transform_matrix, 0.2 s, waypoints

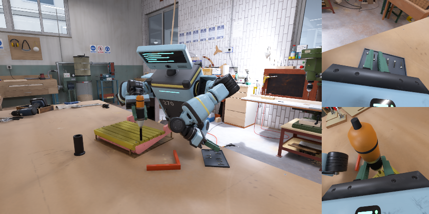R 671 180 934, 51 66 -55, 79 -61 1, 35. L 482 460 795, -48 72 -50, 84 55 0, 13. Base. Camera 1240 719 1153, -78 -59 -22, -60 80 0
right matrix: 0.333 0.794 0.508 0.671 0.444 -0.608 0.659 0.180 0.832 0.006 -0.555 0.934; gripper: 0.035
left matrix: -0.274 0.836 -0.476 0.482 0.419 0.549 0.723 0.460 0.866 -0.001 -0.501 0.795; gripper: 0.013
base: 0.000 0.000 0.000

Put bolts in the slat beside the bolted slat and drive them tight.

right matrix: 0.340 0.794 0.503 0.671 0.446 -0.608 0.657 0.181 0.828 0.001 -0.561 0.929; gripper: 0.000
left matrix: -0.274 0.836 -0.476 0.483 0.419 0.549 0.723 0.460 0.866 -0.001 -0.501 0.794
